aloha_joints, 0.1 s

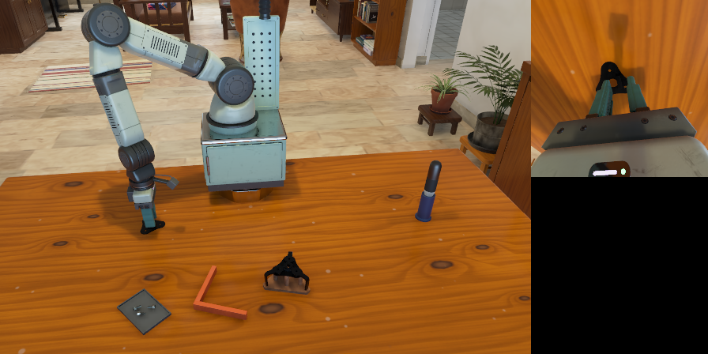R joints 74 53 21 132 79 -17 -50, 191 -294 37, 0 1 -100, 100 2 0, 28. Camera 1198 -45 817, -83 8 -55, 10 99 -1
[1.291, 0.930, 0.374, 2.311, 1.382, -0.302, -0.874, 0.30]

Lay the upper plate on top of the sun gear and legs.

[1.301, 0.972, 0.382, 2.296, 1.307, -0.324, -0.812, 0.24]
